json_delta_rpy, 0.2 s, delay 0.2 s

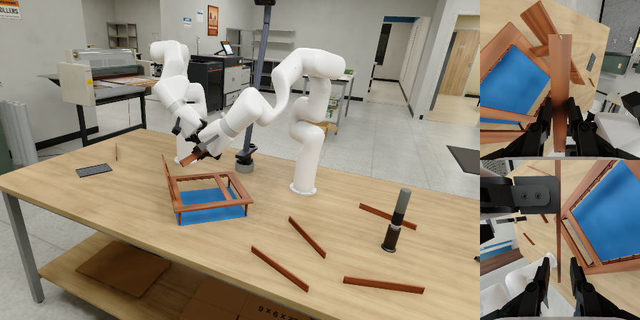R 379 -26 267, 0 71 -71, 0 -71 -71, 31. L 470 17 260, 1 -71 -71, 1 -71 71, 24. Camera 1315 540 646, -85 -37 -38, -42 91 5

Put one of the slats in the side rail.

{"right": {"position": {"x": -8.0, "y": -35.3, "z": 2.3}, "rotation": {"roll": -1.7, "pitch": 0.3, "yaw": 1.9}}, "left": {"position": {"x": -2.0, "y": -6.9, "z": -13.0}, "rotation": {"roll": 3.4, "pitch": 0.2, "yaw": 6.1}, "grip": 0.22}}
